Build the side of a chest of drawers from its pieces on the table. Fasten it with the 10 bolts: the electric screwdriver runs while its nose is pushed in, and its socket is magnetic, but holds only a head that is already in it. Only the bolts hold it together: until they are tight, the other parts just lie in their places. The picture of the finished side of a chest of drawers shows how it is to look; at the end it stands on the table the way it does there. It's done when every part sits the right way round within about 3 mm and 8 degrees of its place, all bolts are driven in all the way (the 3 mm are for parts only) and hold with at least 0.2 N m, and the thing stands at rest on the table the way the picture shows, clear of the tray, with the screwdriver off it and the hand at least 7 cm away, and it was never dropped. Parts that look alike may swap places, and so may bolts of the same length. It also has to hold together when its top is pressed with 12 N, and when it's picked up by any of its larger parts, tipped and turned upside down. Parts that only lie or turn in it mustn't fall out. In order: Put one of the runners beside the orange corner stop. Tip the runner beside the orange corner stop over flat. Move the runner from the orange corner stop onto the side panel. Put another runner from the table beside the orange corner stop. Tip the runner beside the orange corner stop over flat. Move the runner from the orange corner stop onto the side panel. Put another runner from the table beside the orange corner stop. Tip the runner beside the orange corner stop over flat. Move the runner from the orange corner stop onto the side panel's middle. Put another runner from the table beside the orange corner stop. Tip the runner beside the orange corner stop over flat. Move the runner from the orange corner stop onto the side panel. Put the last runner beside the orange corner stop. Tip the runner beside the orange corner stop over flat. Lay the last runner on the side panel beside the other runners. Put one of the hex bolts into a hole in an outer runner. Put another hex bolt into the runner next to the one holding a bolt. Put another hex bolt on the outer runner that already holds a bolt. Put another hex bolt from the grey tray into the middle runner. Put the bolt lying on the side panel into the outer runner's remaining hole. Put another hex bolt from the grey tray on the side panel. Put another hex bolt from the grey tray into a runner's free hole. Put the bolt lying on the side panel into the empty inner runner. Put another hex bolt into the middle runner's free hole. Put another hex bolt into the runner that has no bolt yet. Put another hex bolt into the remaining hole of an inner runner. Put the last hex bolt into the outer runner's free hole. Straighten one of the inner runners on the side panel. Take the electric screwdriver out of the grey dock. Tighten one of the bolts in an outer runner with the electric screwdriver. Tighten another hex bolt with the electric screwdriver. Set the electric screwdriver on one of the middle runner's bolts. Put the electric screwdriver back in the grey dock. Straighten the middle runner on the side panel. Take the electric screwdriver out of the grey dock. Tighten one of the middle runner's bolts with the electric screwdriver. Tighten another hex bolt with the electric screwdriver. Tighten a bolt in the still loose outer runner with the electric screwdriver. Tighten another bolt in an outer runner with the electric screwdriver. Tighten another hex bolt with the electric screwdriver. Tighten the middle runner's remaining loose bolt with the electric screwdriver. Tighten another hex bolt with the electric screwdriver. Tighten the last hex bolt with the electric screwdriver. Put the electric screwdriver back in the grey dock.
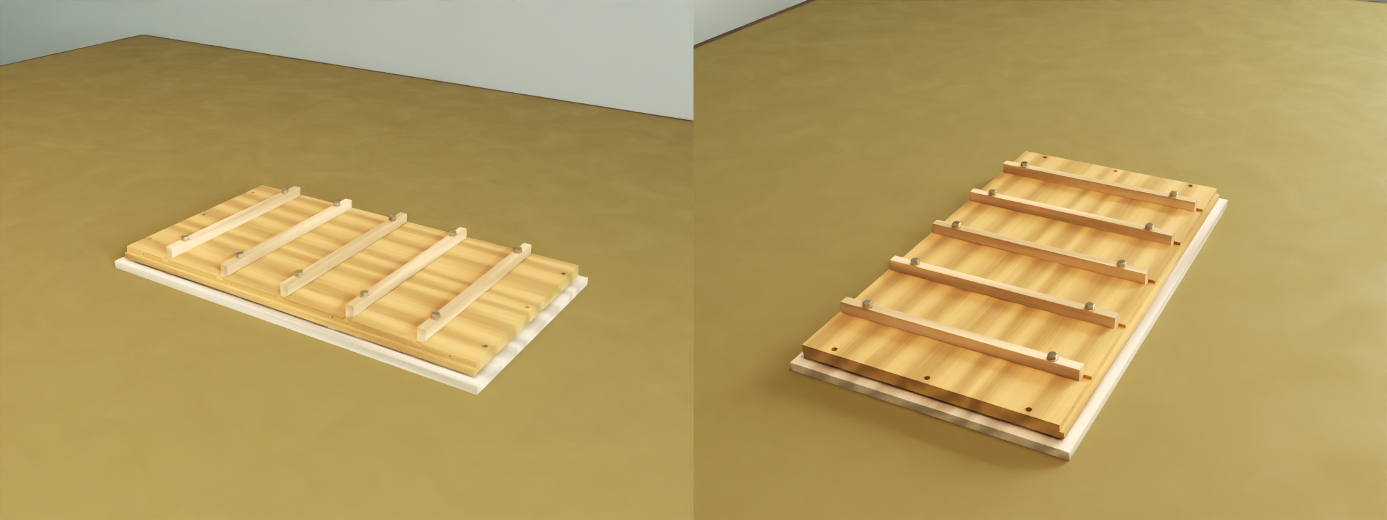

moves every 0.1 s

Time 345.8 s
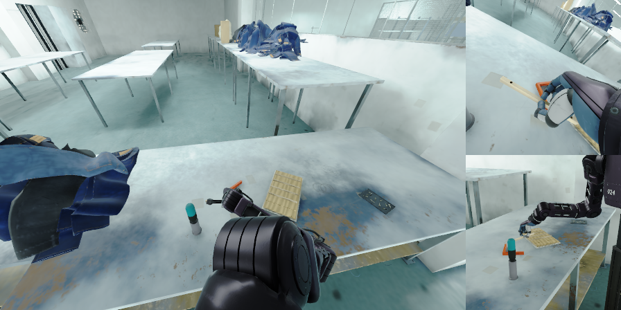C540 R490658356478597505509497600000t516531590i516546592m506537555r492535549l482534545e552619288 E430539

hold
hold
hold
R501502501500502500500
R505505503500505500500
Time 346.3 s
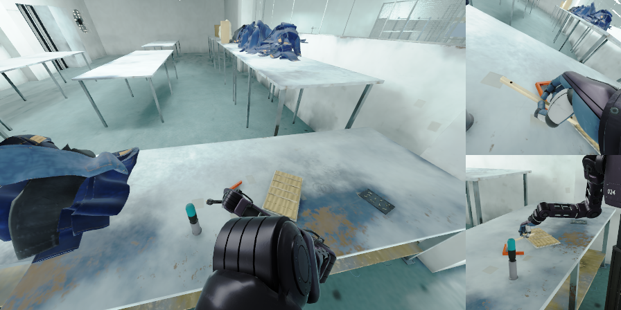C540 R491659356478597505510497599000t516531590i516546592m506537555r492535549l482534545e552619288 E430539

R509509506500508500500
R513511509499511500500
R516514512499514500500
R519517514500517500500
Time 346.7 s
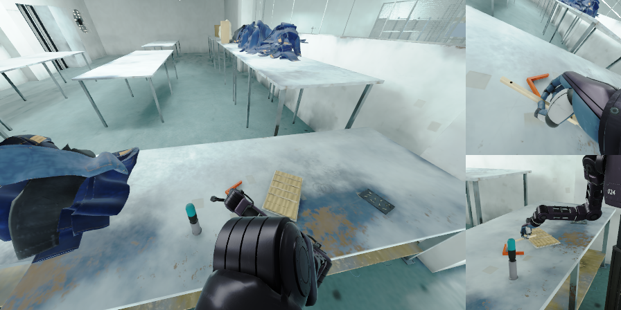C540 R497664361478597508528499596000t516531590i516546592m506537555r492535549l482534545e549622286 E430539

R520519515500518499500
R520520515499518499500
R519519515499518500500
R519518515500518500500
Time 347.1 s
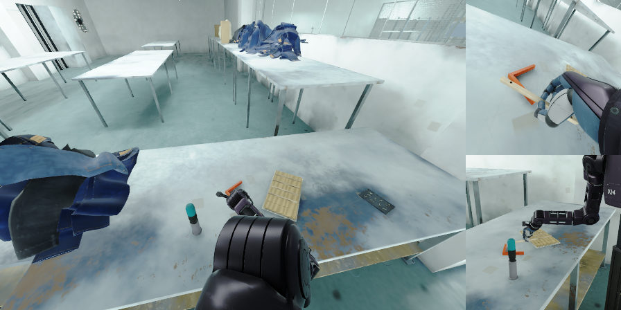C540 R505671367481598511549500587000t516531590i516546592m506537555r492535549l482534545e543625286 E430539

R519517515500518499500e485505509
R519518514499518499500
R519518513499517499500
R516517512500515500500
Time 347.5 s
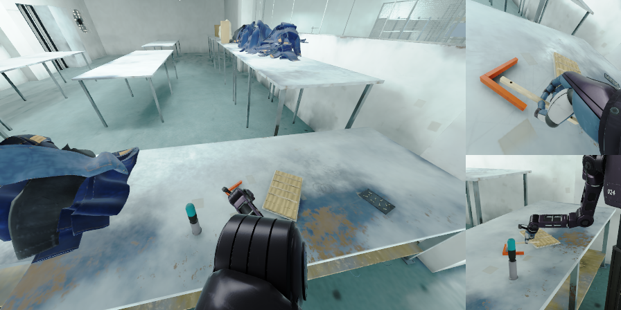C540 R515680374485598515571501570000t516531590i516546592m506537555r492535549l482534545e536627289 E430539

R513516511500513500500
R510518509500510499500
R507518506500507499500
R503516503
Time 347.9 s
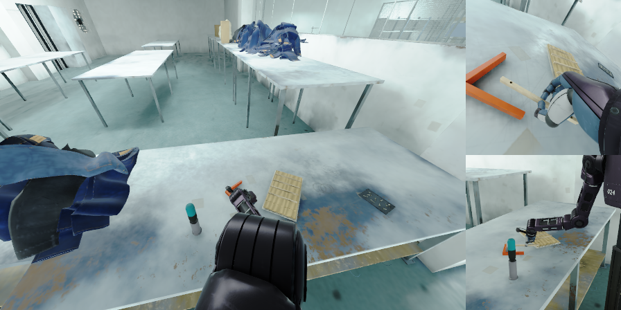C540 R519687377487598516580501561000t516531590i516546592m506537555r492535549l482534545e530628293 E430539

R501512501500502500500
R500510500
R500507499
R499503499
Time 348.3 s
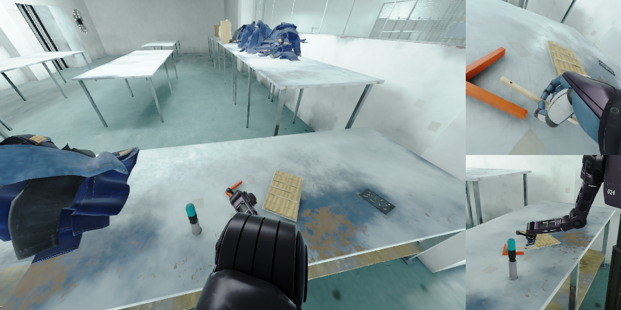C540 R519692378487598516581501559000t516531590i516546592m506537555r492535549l482534545e528628295 E430539

hold
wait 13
Rt500503499
hold
hold
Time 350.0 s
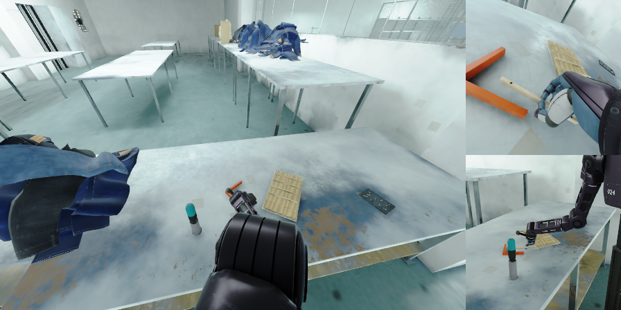C540 R519692378487598516581501559000t516531590i516546592m506537555r492535549l482534545e528628295 E430539

R500503500500498500500
R502506501500496499500
R502509500500496499500
R500511499
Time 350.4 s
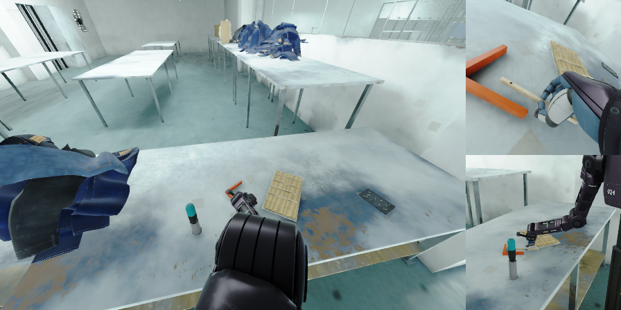C540 R520694378487598516578500562000t516531590i516546592m506537555r492535549l482534545e528628295 E430539

R499510498500499500500
R499509498
R498506498
R498504498
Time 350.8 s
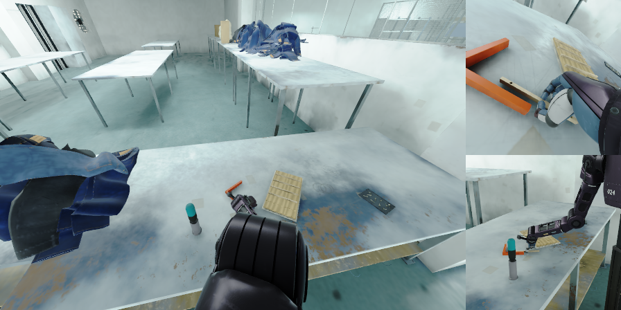C540 R520698378487598515578500563000t516531590i516546592m506537555r492535549l482534545e526628296 E430539

R498502498
hold
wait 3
Ri500497499
Rt500501499i500499499
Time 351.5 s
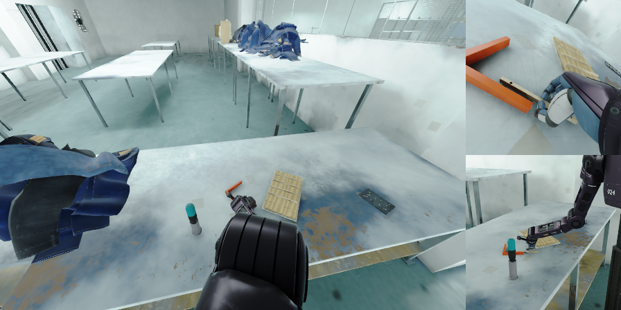C540 R519699377487598515578500563000t516531590i516546592m506537555r492535549l482534545e526628296 E430539

Rt500499500i500501500
Rt500497500i500503500
Rt500495500i500505500
hold
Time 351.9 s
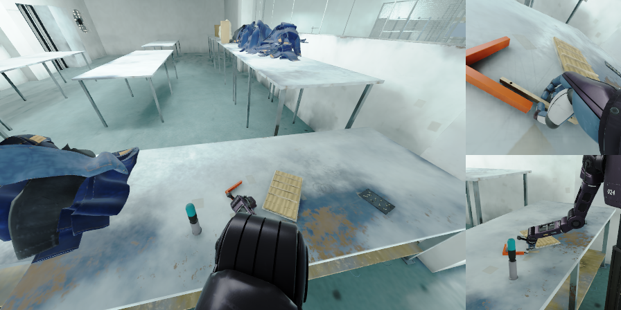C540 R519699377487598515578500563004t515527590i516550592m506537555r492535549l482534545e526628296 E430539

Rt500498500i500504500m500500503r500500502l500500501
Ri499502500m500500505r500500503
Rt499500500m499500505
Rm499500504r499500503l500498503
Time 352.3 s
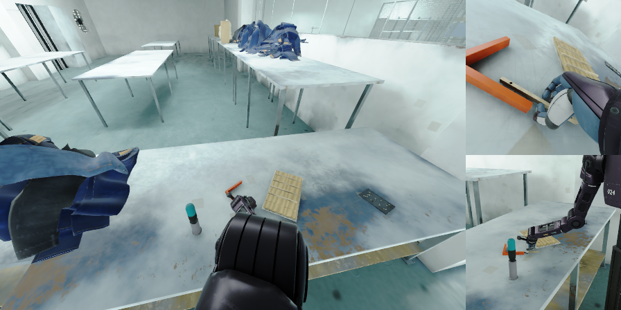C540 R519699377487598515578500563006t515526590i515552592m505537560r492535552l482534546e526628296 E430539

hold
Rm500500502r500500502
Rl500500502
Rr500499501
hold
R499498499t499489501i498512499
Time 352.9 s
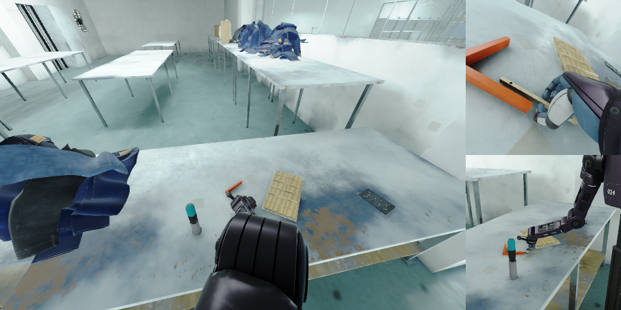C540 R519699377487598515578500563007t514525590i515553592m505536562r491534555l482533550e526628296 E430539

R499495499t498480505i498521504
R498494499498500499500
R496494498496499497500t499489503
R493495497494498495500
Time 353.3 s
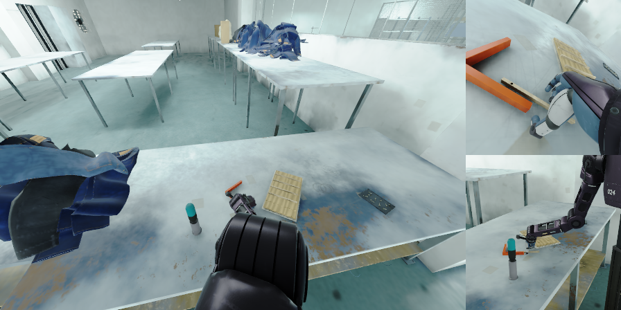C540 R519697377489599513577501563035t513507595i513573596m505536562r491534555l482533550e526628296 E430539

R490497496492498493500
R490498497492498493500
R490498498493498494500
R492499500495499496500
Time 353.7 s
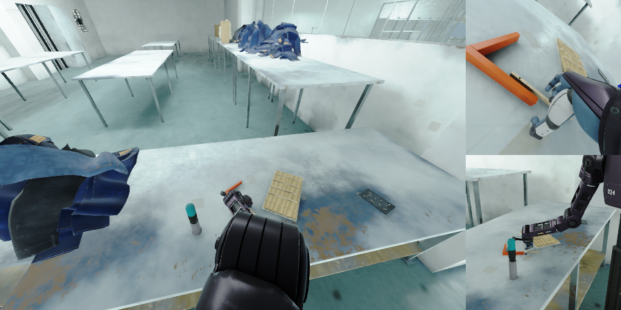C540 R515696375498600501575501566038t513505595i513573596m505536562r491534555l482533550e522627299 E430539

R492500503497500498500
R493501504499500499500
R493501505
R494501504
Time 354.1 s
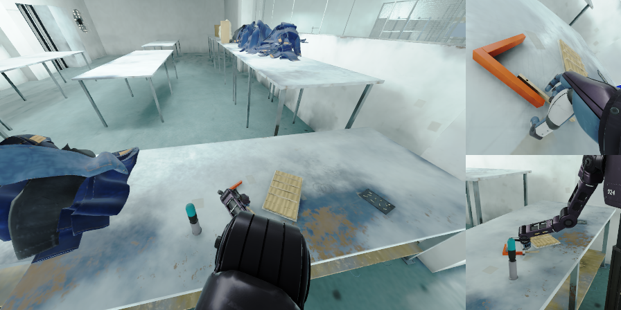C540 R512697377500600499575501566038t513505595i513573596m505536562r491534555l482533550e518626303 E430539

R494501503
R495501501
R496500499
R497500497
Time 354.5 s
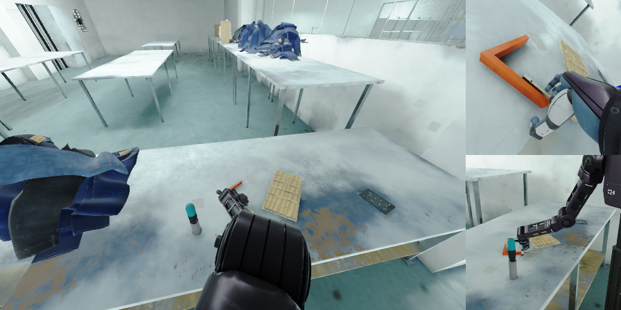C540 R510697378500600499575501566038t513505595i513573596m505536562r491534555l482533550e516626304 E430539

R497500496
R497500496
R497500497
R497500497
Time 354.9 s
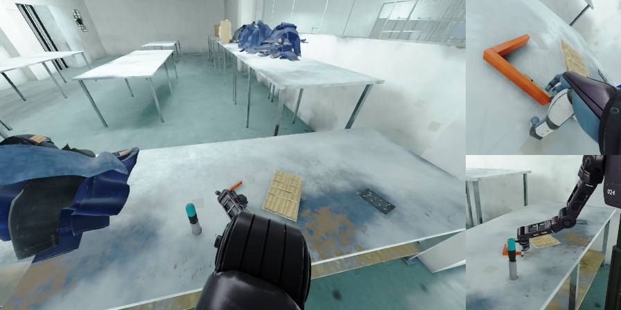C540 R509698377500600499575501566038t513505595i513573596m505536562r491534555l482533550e516626303 E430539

R497500497
R498499497
R500497499
R502497501
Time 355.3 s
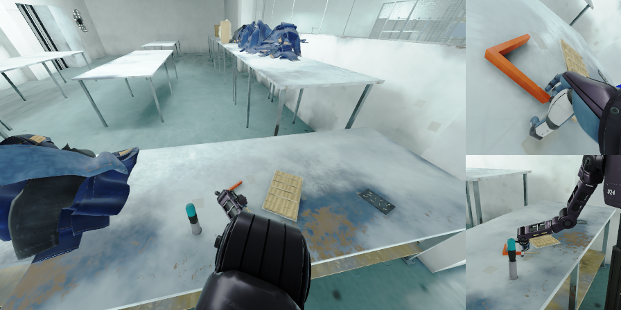C540 R509697376500600499575501566038t513505595i513573596m505536562r491534555l482533550e516627303 E430539

R503499502
R502502502
R502503501
R500503500
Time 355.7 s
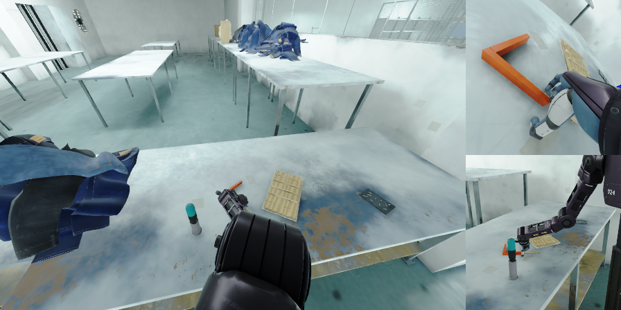C540 R510698377500600499575501566038t513505595i513573596m505536562r491534555l482533550e516626304 E430539

R498502498
R496501496
R495501495
R495501495
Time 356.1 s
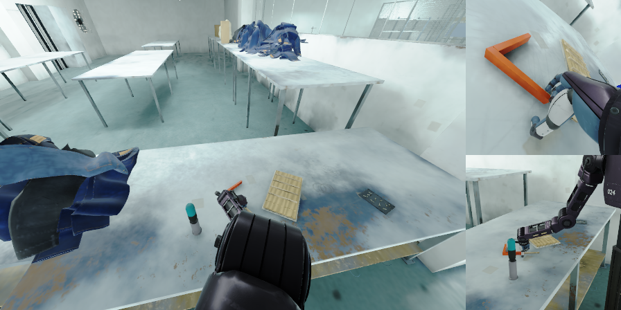C540 R509698377500600499575501566037t512506595i513574596m505536562r491534555l482533550e515626303 E430539

R496501496t501499500
R497501497
R497501497
R497501497
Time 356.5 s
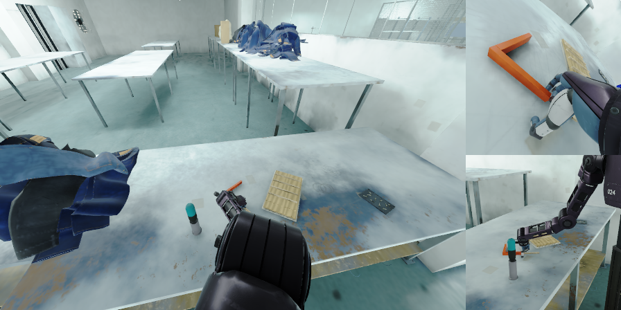C540 R508698376500600500575500566038t513505595i513575596m505537563r491534555l482533550e515627303 E430539

R497501498
R497500498t500499500
R498499498
R499498498i500497501
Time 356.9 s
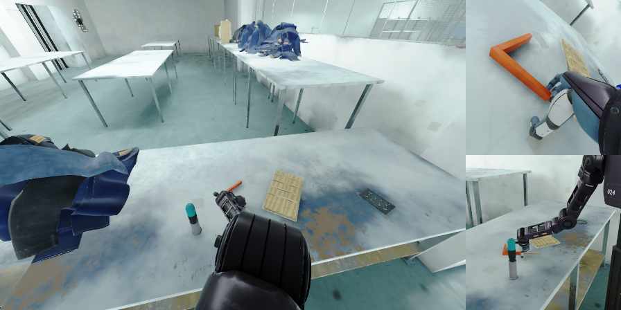C540 R507698375500600499575501566039t513505595i513576596m505537563r491534555l482533550e515627302 E430539

R499497498
R498497498i500496500
Ri500495500
R499498498
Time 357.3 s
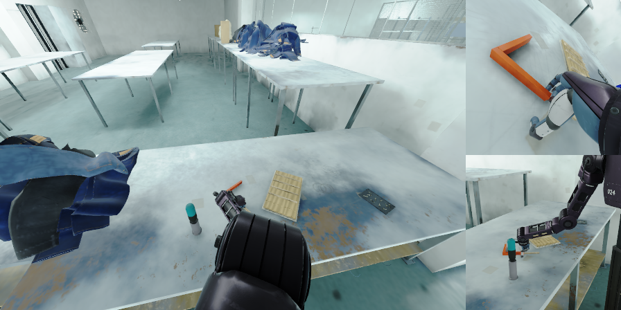C540 R507697375500600500575500566038t513505595i512574596m505537562r491534555l482533550e515627302 E430539

R499498498i500496500
R498498498t500501500
R498498498
R498498497i500495499
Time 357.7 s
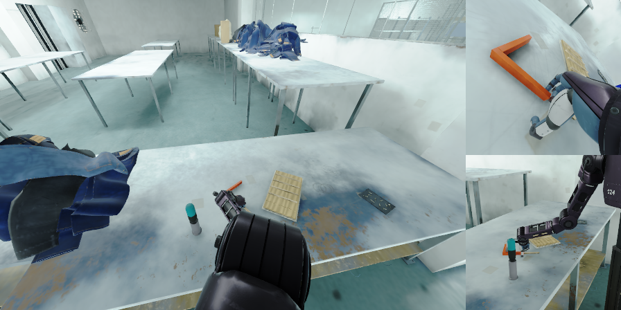C540 R507696375500600499575500566038t513505595i512575596m505537562r491534555l482533550e515627301 E430539

R497498497
R497499497
Ri501494500
Ri501493500
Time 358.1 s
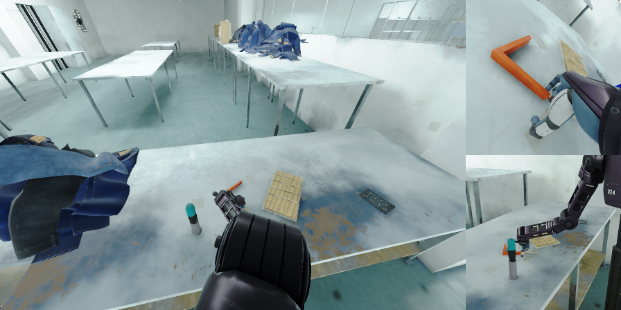C540 R506696375500600500575500566038t513506595i512575596m505537562r491534555l482533550e516628301 E430539

hold
hold
Ri501493500
R498500498i501492500
R498499498
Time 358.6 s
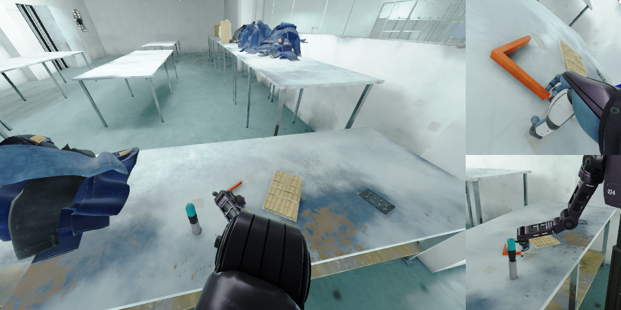C540 R506696375500600500575500566037t513506595i512575596m505537562r491534555l482533550e516628301 E430539

R499497499
R502495500e506498502
R504493499
R507492497i500498500
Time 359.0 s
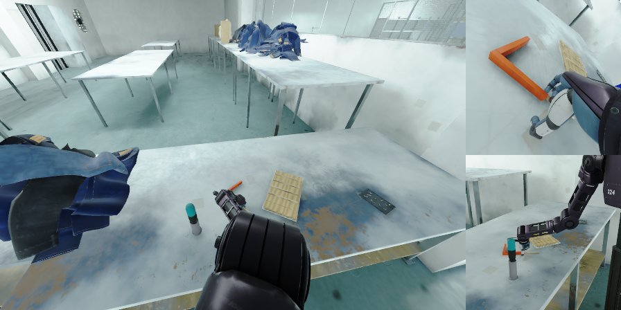C540 R507694374500600499575501566035t513506595i513569596m505537562r491534555l482533550e518627300 E430539

R510493496t501510496i500503500
R512495497502500501500t501511495i500505500
R513497499504501503500t501510496
R513499502506502505500t501510499
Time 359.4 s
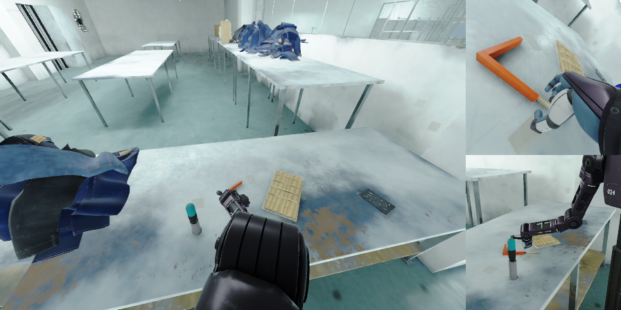C540 R511692374499600501575500566027t514515591i513572596m505537562r491534555l482533550e523628298 E430539

R514500504507502506500t500509500
R514501505508502507500t500506500
R513501504508502506500
R510501504507502505500
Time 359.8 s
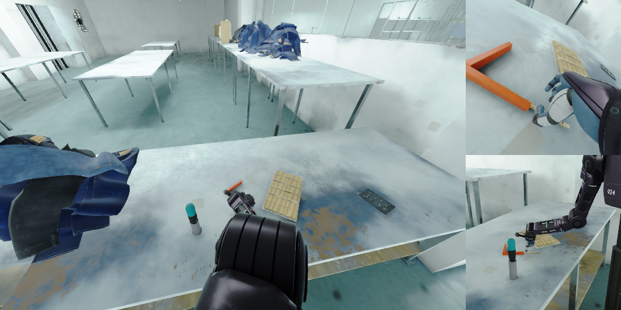C540 R517693376490599511577501563018t514524591i513573596m505537562r491534555l482533550e528628295 E430539

R506501502505501503500
R502500501t500499500i500499500
Rt499497499i500492498m500500499r500500499
Rt500504497i501483495m500500497r500500498l500500498
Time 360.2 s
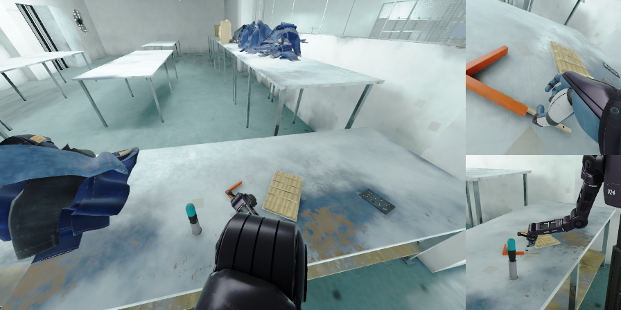C540 R519693377486598517578500563018t514523590i513570595m505537562r491534555l482533550e529628294 E430539

Rt501513493i503477491r500500497l501500498
Rt502516493i504480488m500500497l501500498
Rt503516494i503487493m500500497r500500498l501500498
Rt502511497i501494498r500500498l500500498
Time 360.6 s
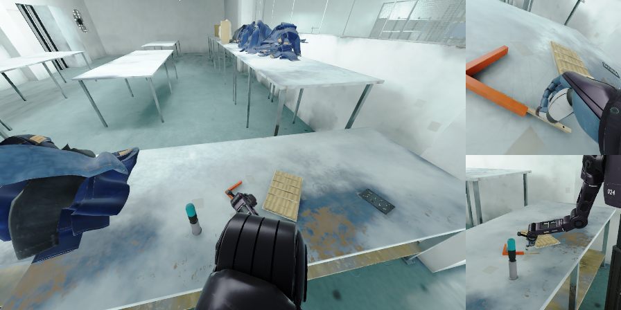C540 R519693377486598517578500563000t515537584i517548585m505537558r491534552l483533547e529628294 E430539

Ri500495500m500500497r500500498l500500498
Ri501493498r500500498l500500498
Rt500487504i499506504m501500500r500500499l500500499
Ri499505504m500499506r500500504l500500503
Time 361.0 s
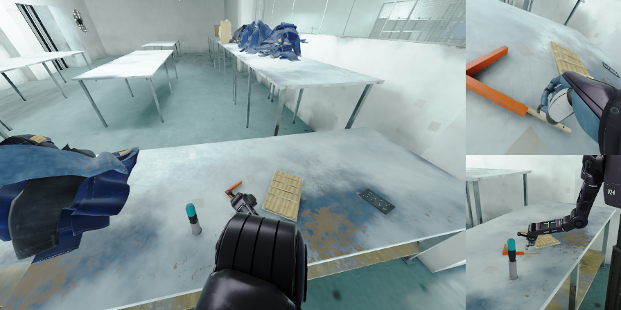C540 R519693377486598517578500563000t515539586i517548588m505537556r491534550l482533545e529628294 E430539

hold
Rt499496502i499501501m500500505l500500503
R498502498m500501502r500500502
R495505496501500499500l500500501
